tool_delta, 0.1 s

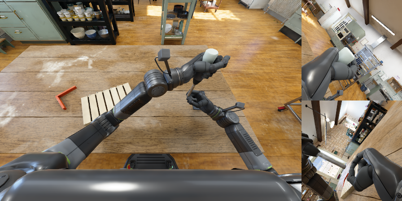R 169 402 269, -97 -22 -9, -9 0 100, 0, tips 19 42 105, 20 52 107, 7 45 63, -10 43 56, -22 42 51. L 230 202 239, 91 -10 -40, -39 14 -91, 0, tips 35 -63 103, 20 -37 69, 6 -35 69, -9 -31 64, -22 -30 62. Base. Head 0 53. Camera 1326, 0 85 53, 100 0 0

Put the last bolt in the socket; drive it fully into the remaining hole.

R500500500499500500500t500505498i501496498m500500500r500500500l501500501 L501500500500499500500t499498499i501491487m500489490r499488489l499489485 B500500500
